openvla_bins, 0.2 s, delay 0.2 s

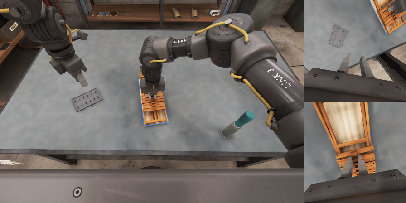R 1 -25 737, 1 52 86, 99 -12 7, 17. L -261 -76 523, 0 53 85, 74 57 -35, 30. Base. Head 0 58. Camera 669, 0 -53 -85

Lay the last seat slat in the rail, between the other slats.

128 128 128 128 129 128 66 128 128 128 128 128 128 69 128 128 128 128 128
